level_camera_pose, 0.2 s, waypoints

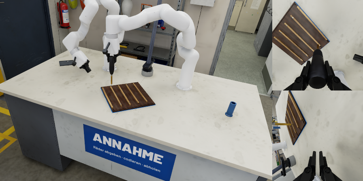R -324 727 1448, 62 71 -32, -69 69 21, 8. L -123 561 1294, 1 100 -1, -93 1 36, 35. Camera 805, 4 52 85, 100 -7 0
R419682612562571468431569521008 L469640574501600499407501536035

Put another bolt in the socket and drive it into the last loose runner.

R413682620557576468441565549010 L469640574501600498407501536000
